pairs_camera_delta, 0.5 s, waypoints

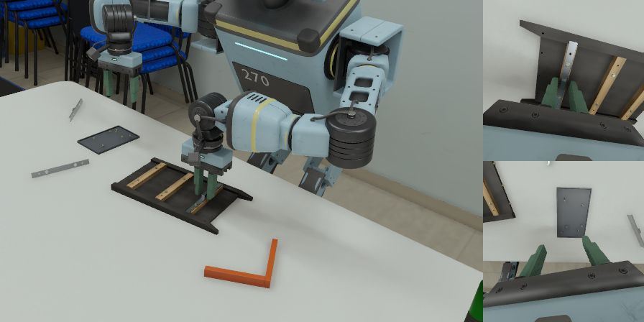R -330 -185 1385, -7 86 50, -91 -26 32, 70. L -87 72 1193, -8 87 49, -87 -30 39, 22. Base. Camera 1461, 8 -86 -50

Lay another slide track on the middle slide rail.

L: position x=+5 y=-34 z=-20 | base forward=+0 left=+0 turn_left=+0.0
